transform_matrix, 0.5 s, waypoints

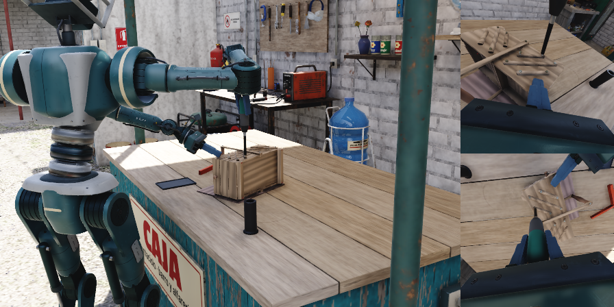R 434 -418 331, 13 -10 -99, 58 81 -1, 32. L 421 -312 169, 12 -87 -47, -99 -13 -1, 0. Base. Camera -1197 -972 599, 91 34 -24, 35 -94 -3
right matrix: -0.803 0.581 0.130 0.434 0.572 0.814 -0.100 -0.418 -0.164 -0.006 -0.986 0.331; gripper: 0.032
left matrix: 0.058 -0.991 0.121 0.421 -0.465 -0.134 -0.875 -0.312 0.883 -0.006 -0.469 0.169; gripper: 0.000
base: 0.000 0.000 0.000

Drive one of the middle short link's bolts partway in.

right matrix: -0.803 0.581 0.136 0.432 0.573 0.814 -0.098 -0.420 -0.168 -0.001 -0.986 0.331; gripper: 0.000
left matrix: 0.054 -0.992 0.111 0.421 -0.472 -0.124 -0.873 -0.312 0.880 -0.005 -0.475 0.169
